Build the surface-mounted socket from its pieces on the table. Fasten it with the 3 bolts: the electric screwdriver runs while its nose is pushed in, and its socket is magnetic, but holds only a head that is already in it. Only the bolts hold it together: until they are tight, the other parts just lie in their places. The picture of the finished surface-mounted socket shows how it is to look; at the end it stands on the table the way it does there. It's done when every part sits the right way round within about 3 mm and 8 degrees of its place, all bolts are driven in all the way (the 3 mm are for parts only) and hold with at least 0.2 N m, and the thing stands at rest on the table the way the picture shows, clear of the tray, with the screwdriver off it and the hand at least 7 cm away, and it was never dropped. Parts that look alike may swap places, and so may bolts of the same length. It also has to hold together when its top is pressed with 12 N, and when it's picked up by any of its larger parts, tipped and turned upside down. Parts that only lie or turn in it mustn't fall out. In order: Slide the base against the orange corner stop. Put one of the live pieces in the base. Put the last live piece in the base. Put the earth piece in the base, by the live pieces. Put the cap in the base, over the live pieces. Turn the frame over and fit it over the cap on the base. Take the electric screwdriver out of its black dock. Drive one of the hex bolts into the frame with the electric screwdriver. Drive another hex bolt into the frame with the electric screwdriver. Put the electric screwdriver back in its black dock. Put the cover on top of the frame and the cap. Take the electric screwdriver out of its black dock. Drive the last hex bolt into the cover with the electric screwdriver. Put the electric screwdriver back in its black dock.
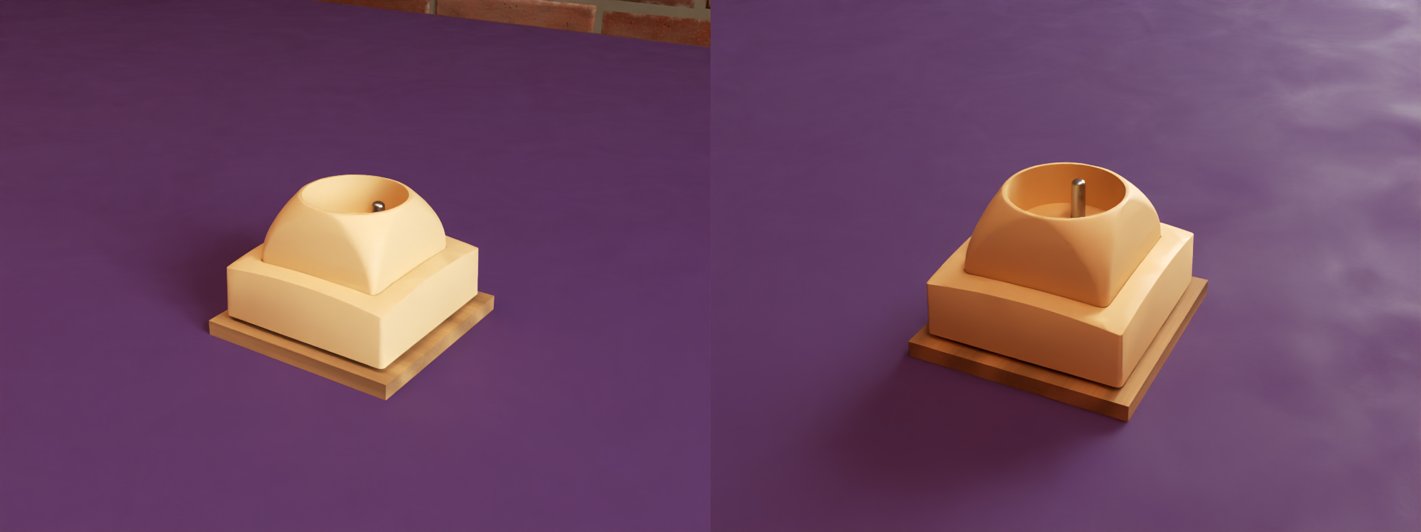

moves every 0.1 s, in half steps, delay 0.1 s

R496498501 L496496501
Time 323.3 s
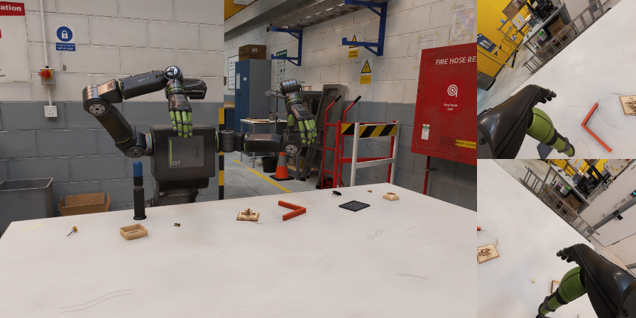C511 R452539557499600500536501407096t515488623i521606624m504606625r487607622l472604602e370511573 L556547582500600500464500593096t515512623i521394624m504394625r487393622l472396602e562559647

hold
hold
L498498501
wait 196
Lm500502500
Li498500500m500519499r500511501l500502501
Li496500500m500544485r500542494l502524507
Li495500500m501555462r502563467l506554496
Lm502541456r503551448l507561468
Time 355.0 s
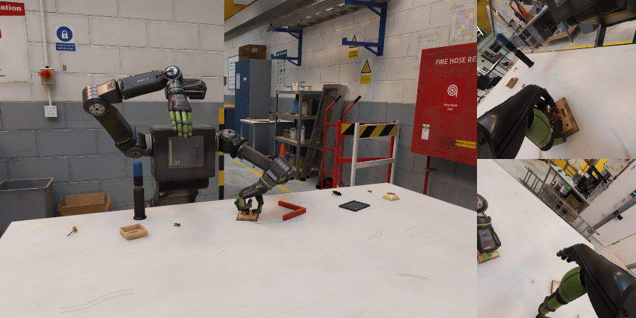C511 R452539557499600500536501407096t515488623i521606624m504606625r487607622l472604602e370511573 L510616566493600502599507487013t517473606i518435608m506456565r490460558l479460552e547590628

L497500503500494500500m500499498r500499499l500499499
L496500506500490500500r500499499l500499499
L495500508500484500500
L495500510500478500500r500499499
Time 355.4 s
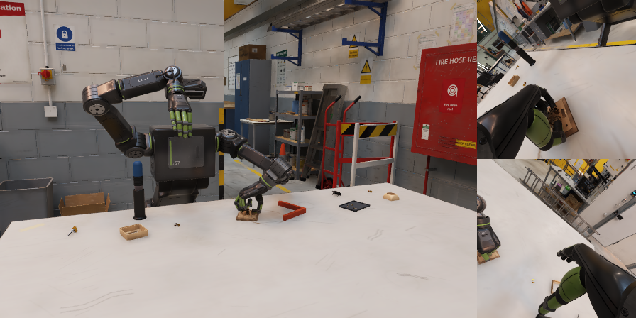C511 R452539557499600501536501407096t515488623i521606624m504606625r487607622l472604602e370511573 L509616566493600501600507494013t516473606i518434608m506455563r490458557l478458551e548591630

R499498503 L493500511500472500500r500499499
L492500512500468500500t502495498
L492500512500468500500e519504540
L492500512500468500500r500499500
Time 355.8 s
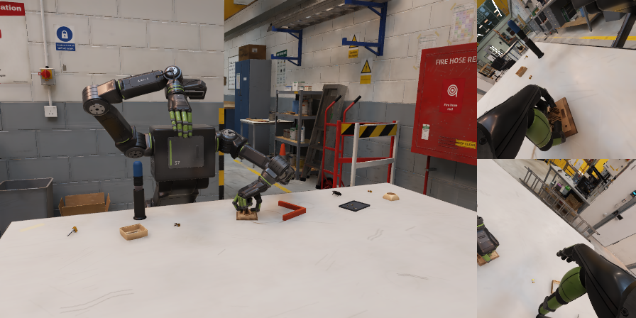C511 R452539557499600500536501407096t515488623i521606624m504606625r487607622l472604602e370511573 L508616568493600500599507515013t516473607i518434607m506455563r490458556l478458551e551592637

L493502511500470500500
L493502509498474501500
L494500507500480500500
L496500506500488500500
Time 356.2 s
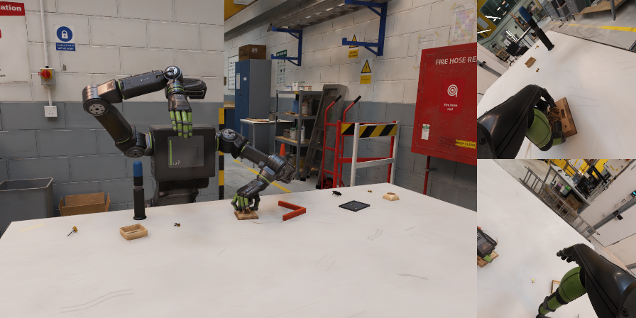C511 R452539557499600500536501407096t515488623i521606624m504606625r487607622l472604602e370511573 L507616570494600498594507534013t516473607i518434607m506455563r490457556l478458551e554593643

L497500503500494500500
hold
Lt503495498
hold
Lt502496498i500505498
Lt500499500i500502500
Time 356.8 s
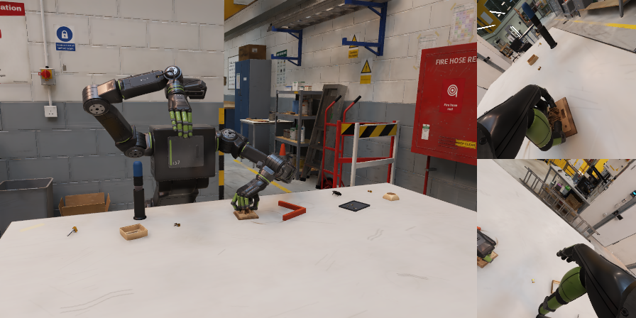C511 R452539557499600500536501407096t515488623i521606624m504606625r487607622l472604602e370511573 L507616570494600498593507536013t516473607i517434607m506455563r490457556l478458551e554593644

Lt500501500i500499500
Lt499504500i500497500
Lt500506501i500495500
Lt500508500i499492500m500501505r500502503l501502502
Lt501505500i499494500m500500506r500501503l501502505
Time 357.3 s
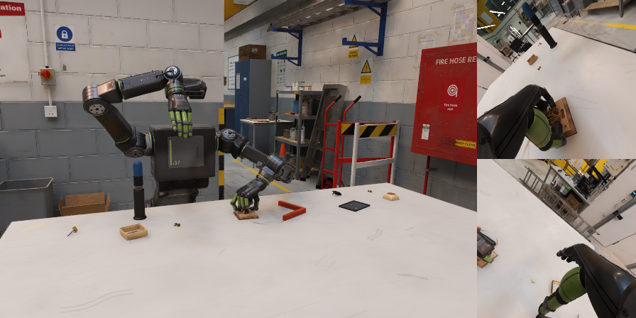C511 R452539557499600501536501407096t515488623i521606624m504606625r487607622l472604602e370511573 L507616570493600498593507536022t515479607i517429608m506455564r490457557l478459551e554593644

Lm500500506r500502507l500501504
Lt501500500m500500506r500500504l500501503
Lm500501505r500500504
Lm500501504r500500502l500500502
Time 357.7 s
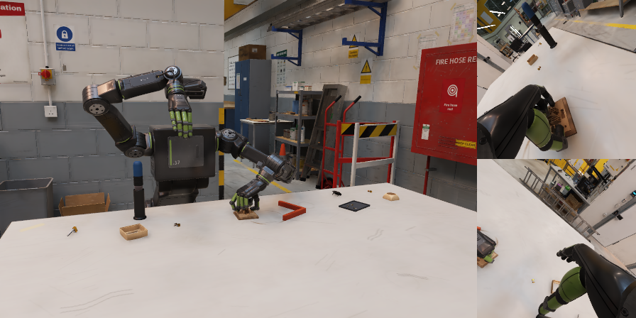C511 R452539557499600500536501407096t515488623i521606624m504606625r487607622l472604602e370511573 L507616570493600498593507536025t517481607i517425608m506456572r490459563l479461556e554593644

Lm500500503r500500502l500500502
Lm500500503r500500502
Lr500501502l500500502
hold
Lm500499502
Ll501500501
Lm500499502
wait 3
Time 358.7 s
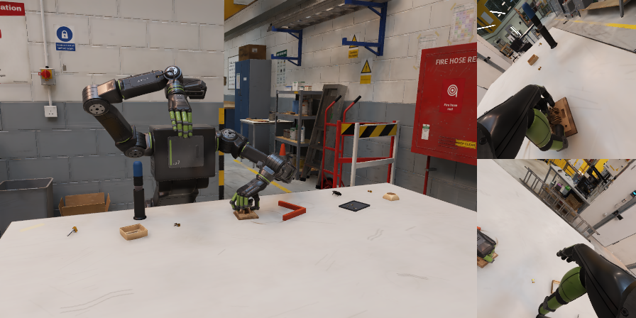C511 R452539557499600500536501407096t515488623i521606624m504606625r487607622l472604602e370511573 L507616570493600498593507536025t517481607i517426607m506457575r490460566l479461560e554593644

hold
hold
hold
Lm500500501
hold
hold
hold
hold
Lm500501501
hold
hold
hold
hold
hold
hold
Lm499500500
hold
Lm500499500
hold
hold
hold
hold
Lm500500501
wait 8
Lm500501501
hold
Li499500501
Lm500500501
hold
hold
hold
hold
hold
hold
Lm500499500
Li500500499
hold
hold
hold
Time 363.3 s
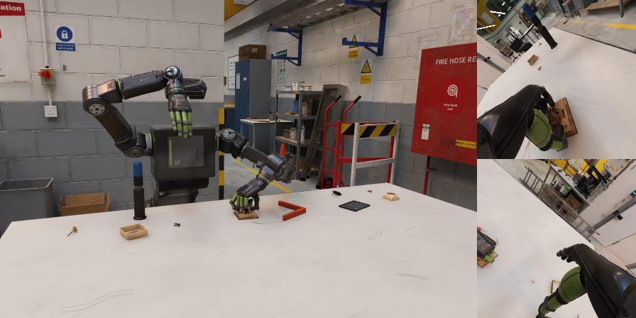C511 R452539557499600500536501407096t515488623i521606624m504606625r487607622l472604602e370511573 L507616570493600498593507536025t517481607i517426608m506457574r490460566l479461560e554593644

Li500500501
hold
hold
Lm501501501
hold
hold
hold
hold
hold
Lm499500501
hold
Li499499500
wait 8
L499496503
L499488503t500499500i499500500
L499474503500498500500t499498499i500502499m500500499
L501458502498496501500t500495498i501506498m500500497r500500498l500500498
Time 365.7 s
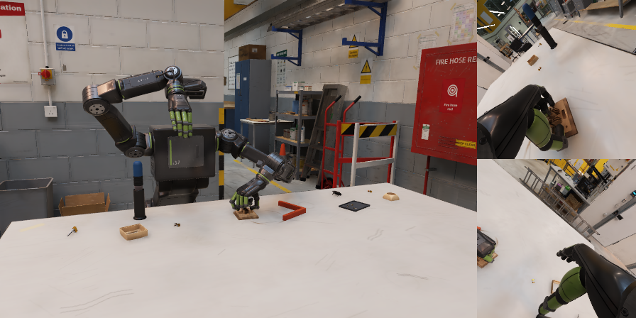C511 R452539557499600501536501407096t515488623i521606624m504606625r487607622l472604602e370511573 L507614570493600498593507537024t517480607i516426607m506457575r490460566l479461560e554592644

L506438500498492501500t501490497i502511496r500500497l500500497
L510422498500486500500t501485496i502514495m500500497
L514410497500480500500t501484496i502514495m500500497r500500497l501500497
L518404496500476500500t500505503i499495504m500500503r500500502l500500502
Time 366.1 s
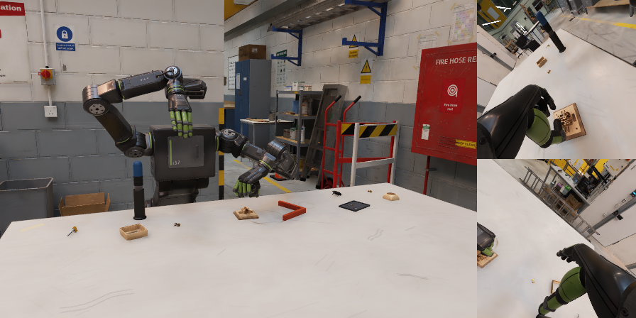C511 R452539557499600500536501407096t515488623i521606624m504606625r487607622l472604602e370511573 L509598570493600497589507546002t517466603i519440602m506457571r490460563l479461557e556586642

L518400497500474500500t500509503m500500502r500500502l500500502
L518400497500472500500t500509504i498491505m500500502
L518404497500472500500t500503501m500500501r500500501l500500502
L521412499502472499500l500500501
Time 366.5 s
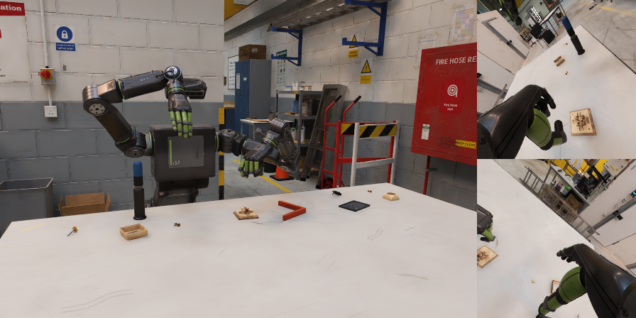C511 R452539557499600500536501407096t515488623i521606624m504606625r487607622l472604602e370511573 L514577569494600496577507563015t517474607i517432608m506457573r490460565l479461559e558576640

L523430500500470500500
L525450499499466498500e510466509
Re500500500 L527472498499466498500
L525488497500466500500
